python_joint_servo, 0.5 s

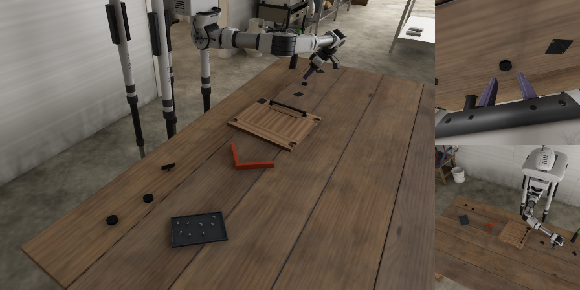R joints 4 94 -98 81 -59 89 75, 621 350 55, -44 0 -90, 0 -100 0, 42. Torso joints 555. Base. Camera 1027 -1084 672, -44 66 -60, 83 56 0
arm.servo_j([0.066, 1.646, -1.710, 1.410, -1.034, 1.559, 1.304])
arm.gripper.move(0.042)
torso.move(0.555)
base.move(0.000, 0.000, 0.000)

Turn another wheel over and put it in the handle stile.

arm.servo_j([-0.007, 1.501, -1.710, 1.159, -0.886, 1.721, 1.165])
